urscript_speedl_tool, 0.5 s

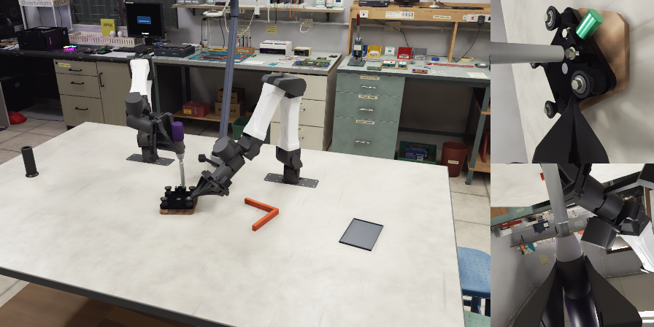R -220 581 1397, 89 17 -43, 45 -6 89, 31. L -178 736 1365, -68 60 -43, 50 80 32, 0. Camera 777, 0 41 91, 100 1 0

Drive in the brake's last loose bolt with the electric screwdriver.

speedl(in_tool([0.000, -0.001, 0.000, 0.00, 0.00, 0.00]), a=5) # right
rq_move(184) # right
speedl(in_tool([0.000, 0.000, 0.000, 0.00, 0.00, 0.00]), a=5) # left
rq_move(255) # left
